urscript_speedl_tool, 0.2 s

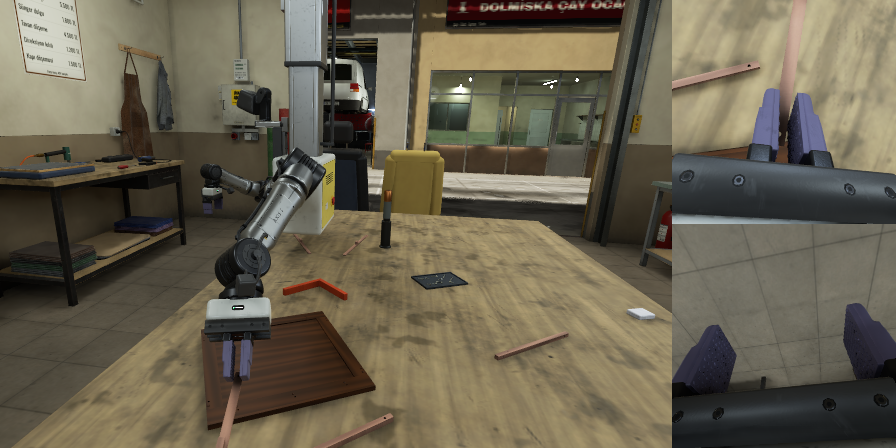R -563 393 1758, 0 100 0, -16 0 -99, 94. L -138 354 496, 9 69 -72, -99 1 -12, 12. Base. Camera 1235, 1 25 97, 100 -2 0

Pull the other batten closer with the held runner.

speedl(in_tool([0.000, 0.000, 0.000, 0.00, 0.00, 0.00]), a=5) # right
rq_move(0) # right
speedl(in_tool([-0.115, -0.032, 0.132, -0.19, 0.02, 0.13]), a=5) # left
rq_move(231) # left
set_base([0.000, 0.000, 0.00])
